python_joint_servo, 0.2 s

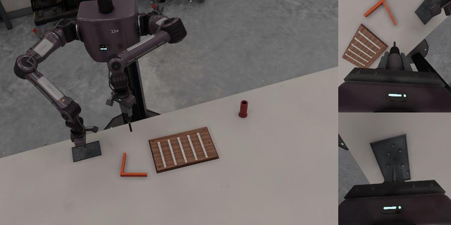R joints 94 31 -128 90 -55 3 -127, 487 -185 797, 0 -1 -100, 99 10 0, 7. L joints 120 22 -113 102 -73 24 128, 465 70 1026, 0 0 -100, -65 -76 0, 32. Torso joints 741. Base. Camera 1642 324 2324, -66 -3 -75, 3 100 -7
right.servo_j([1.639, 0.538, -2.225, 1.576, -0.961, 0.047, -2.209])
right.gripper.move(0.007)
left.servo_j([2.087, 0.384, -1.979, 1.787, -1.271, 0.417, 2.239])
left.gripper.move(0.032)
torso.move(0.741)
base.move(0.000, 0.000, 0.000)

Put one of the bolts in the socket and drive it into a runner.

right.servo_j([1.636, 0.537, -2.227, 1.573, -0.959, 0.047, -2.211])
right.gripper.move(0.008)
left.gripper.move(0.000)
base.move(0.000, 0.000, -0.001)
